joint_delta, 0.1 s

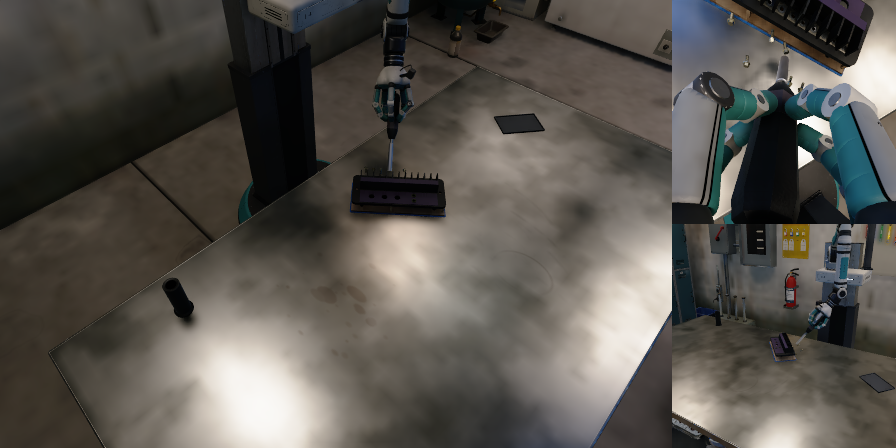R joints -24 47 134 -109 40 -59, 453 8 149, 42 -48 -77, -90 -31 -30, 26, tips 0 -22 143, 15 -5 143, 5 17 142, -19 15 144, -25 -11 145. Torso joints 832. Base. Camera 1103 -917 973, -45 47 -76, 73 69 -1

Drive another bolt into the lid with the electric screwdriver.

R518503503475503510485t497524484i474508481m490475482r521466469l538518468 B500500500
